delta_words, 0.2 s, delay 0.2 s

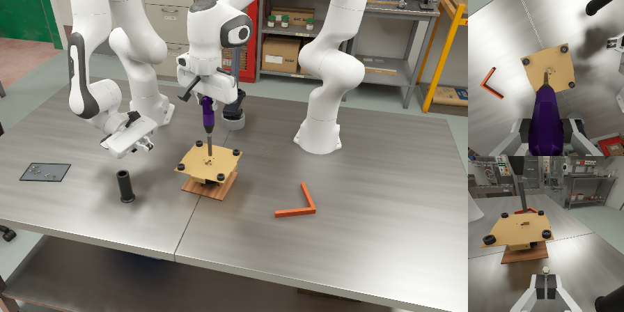R -284 762 1048, 83 27 -48, -50 0 -87, 3. L -75 567 1001, 0 100 0, -79 0 62, 34. Camera 1653, 0 61 80, 100 -1 0

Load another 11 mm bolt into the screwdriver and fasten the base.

R right 0 close 3 L left 3 up 4 away 1 tipaway 0 close 34
